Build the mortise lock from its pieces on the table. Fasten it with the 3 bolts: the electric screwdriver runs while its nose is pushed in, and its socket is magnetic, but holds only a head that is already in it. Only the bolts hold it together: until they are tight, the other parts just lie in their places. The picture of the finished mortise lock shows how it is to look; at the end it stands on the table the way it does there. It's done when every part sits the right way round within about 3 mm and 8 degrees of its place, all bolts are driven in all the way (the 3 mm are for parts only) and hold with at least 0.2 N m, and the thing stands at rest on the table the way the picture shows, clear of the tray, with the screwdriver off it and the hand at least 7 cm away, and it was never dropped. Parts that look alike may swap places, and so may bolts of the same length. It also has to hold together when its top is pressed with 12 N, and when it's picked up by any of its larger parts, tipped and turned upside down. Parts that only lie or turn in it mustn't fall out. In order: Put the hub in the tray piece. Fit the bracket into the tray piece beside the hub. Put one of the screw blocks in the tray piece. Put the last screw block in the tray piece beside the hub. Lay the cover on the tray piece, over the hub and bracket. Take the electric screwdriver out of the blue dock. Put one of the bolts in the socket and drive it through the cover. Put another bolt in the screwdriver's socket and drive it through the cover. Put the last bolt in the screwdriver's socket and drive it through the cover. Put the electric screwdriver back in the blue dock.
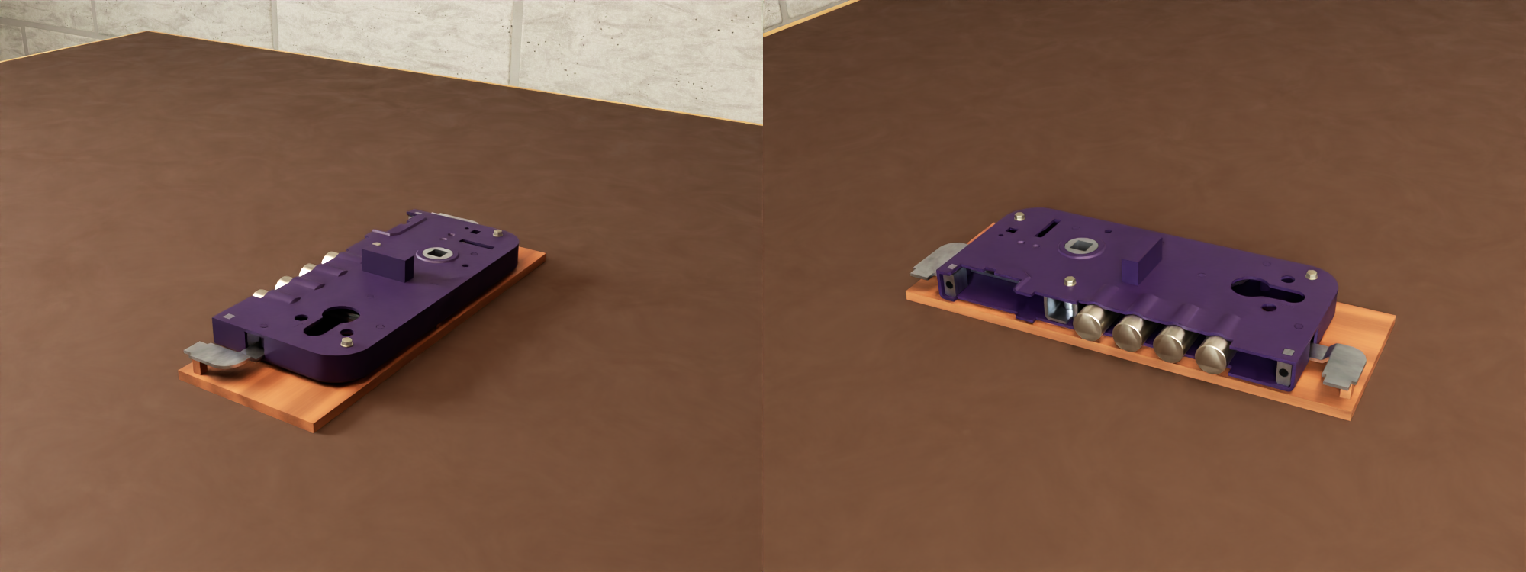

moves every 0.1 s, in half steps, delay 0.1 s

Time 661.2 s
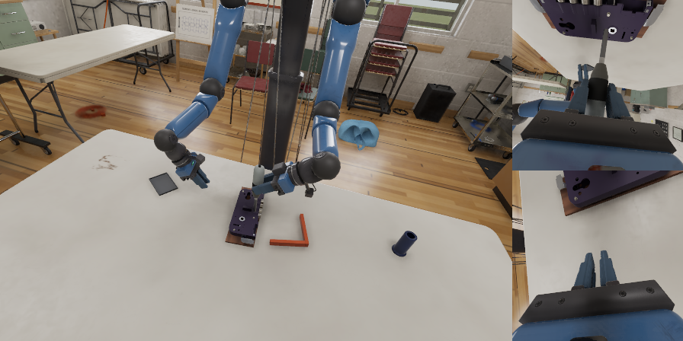C539 R468663423551586505479518404014e467597494 L514632392426562525469500405034e576596456

L522494497500494500500
L541494493500488500500
L563490488500484500500
L581486486500478502500
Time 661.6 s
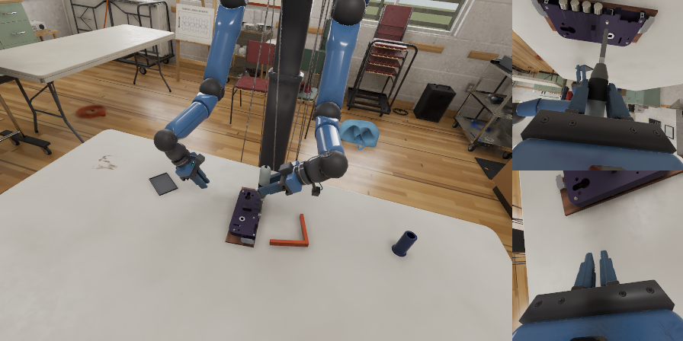C539 R468663423551586505479518404014e467597494 L518632391425562521473500404034e578597458

L591486484500474502500
L595486484500474500500
L597488484500474500500
L595490484500474500500
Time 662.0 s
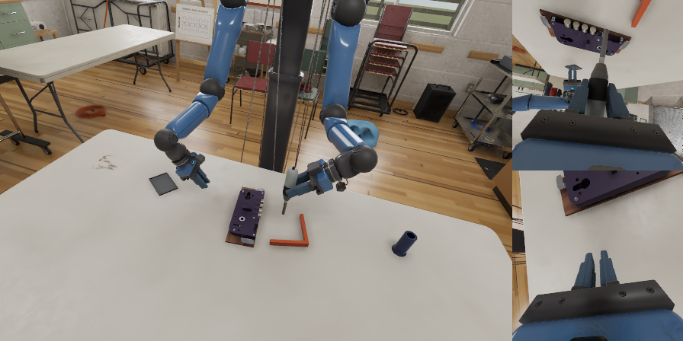C539 R468663423551586505479518404014e467597494 L541629387422562504494500400034e586601463

L594486482500472500500
L596484482500472500500
L598482481500474500500
L600482481500474500500
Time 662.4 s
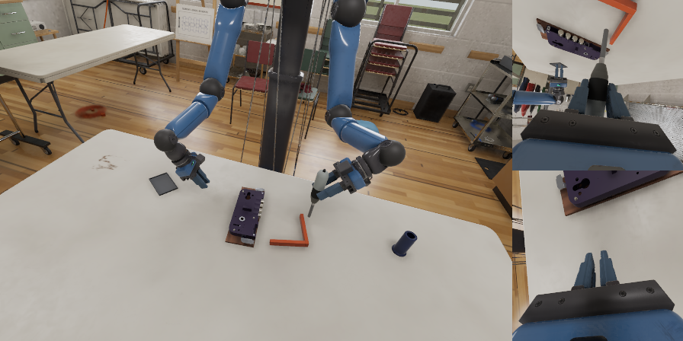C539 R468663423551586505479518404014e467597494 L562626382422562488515500401034e593603467

L600484481500472500500
L600484481500472500500
L600484481500474500500
L599486483500474500500
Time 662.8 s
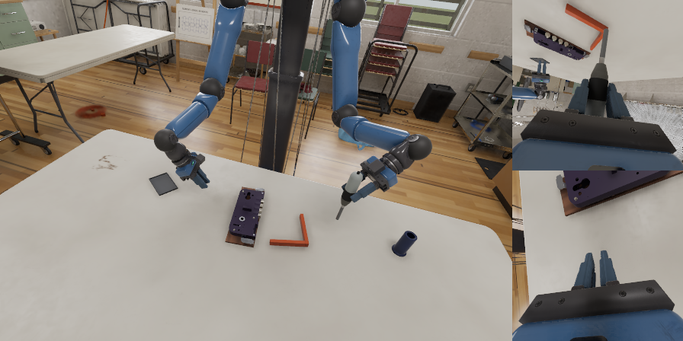C539 R468663423551586505479518404014e467597494 L585623378427562472536500407034e600602468

L599486483500472500500
L599486483500472500500
L599486485500472500500
L599484483500472500500
